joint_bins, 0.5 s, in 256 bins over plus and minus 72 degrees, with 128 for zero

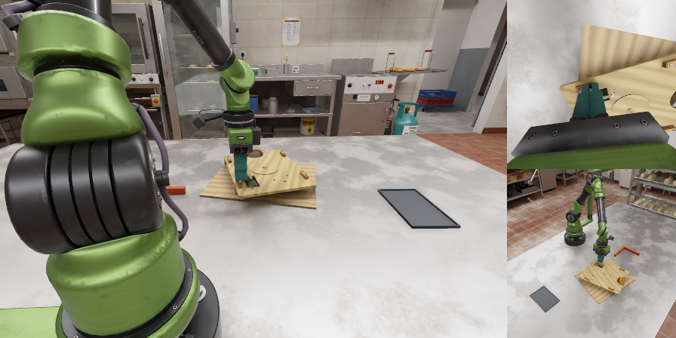R joints -20 27 -44 119 13 52 30, 340 -105 58, -1 0 -100, 99 10 -1, 5. Camera -174 -122 314, 90 -2 -43, -3 -100 -1

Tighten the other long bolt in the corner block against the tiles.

123 129 122 129 132 128 148 30
